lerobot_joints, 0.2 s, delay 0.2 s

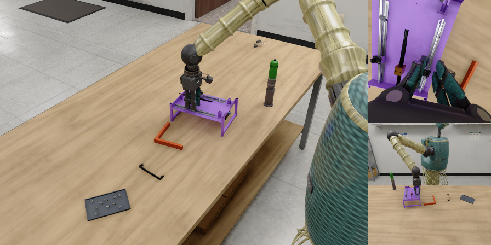R joints 157 59 -4 112 -70 -53 -141, 587 -564 116, 0 0 -100, 32 95 0, 24. Torso joints 605. Base. Camera 414 646 946, 14 -78 -61, -99 -15 -3
{"j1.pos": 156.8, "j2.pos": 58.7, "j3.pos": -4.3, "j4.pos": 111.7, "j5.pos": -69.8, "j6.pos": -53.3, "j7.pos": -141.0, "grip.pos": 22, "t1.pos": 604.9, "forward.pos": 0.0, "left.pos": 0.0, "turn_left.pos": 0.0}

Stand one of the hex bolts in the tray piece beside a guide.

{"j1.pos": 157.2, "j2.pos": 58.6, "j3.pos": -4.5, "j4.pos": 111.7, "j5.pos": -69.6, "j6.pos": -53.5, "j7.pos": -141.2, "grip.pos": 21, "t1.pos": 605.0, "forward.pos": 0.0, "left.pos": 0.0, "turn_left.pos": 0.0}
